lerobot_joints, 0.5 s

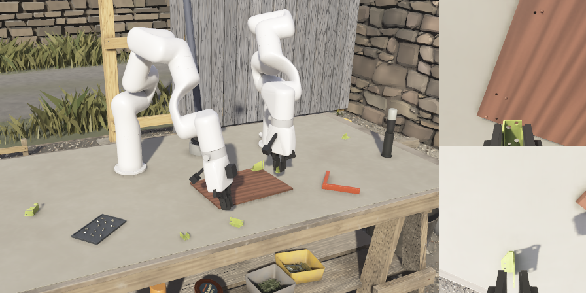R joints 40 23 -23 120 32 28 133, 590 -164 74, 20 17 -97, -63 78 0, 10. L joints 89 14 -61 132 18 43 -48, 451 119 97, 0 0 -100, -90 -45 0, 16. Camera 1772 -747 765, -84 40 -36, 43 91 1
{"right_j1.pos": 39.8, "right_j2.pos": 23.5, "right_j3.pos": -23.5, "right_j4.pos": 120.1, "right_j5.pos": 32.3, "right_j6.pos": 27.6, "right_j7.pos": 132.8, "right_grip.pos": 11, "left_j1.pos": 88.7, "left_j2.pos": 13.8, "left_j3.pos": -61.0, "left_j4.pos": 131.9, "left_j5.pos": 18.0, "left_j6.pos": 42.8, "left_j7.pos": -48.5, "left_grip.pos": 18}

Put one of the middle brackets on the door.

{"right_j1.pos": 39.8, "right_j2.pos": 23.5, "right_j3.pos": -23.5, "right_j4.pos": 120.1, "right_j5.pos": 32.2, "right_j6.pos": 27.6, "right_j7.pos": 132.9, "right_grip.pos": 11, "left_j1.pos": 79.9, "left_j2.pos": 27.1, "left_j3.pos": -45.9, "left_j4.pos": 115.0, "left_j5.pos": 26.3, "left_j6.pos": 48.5, "left_j7.pos": -63.0, "left_grip.pos": 9}
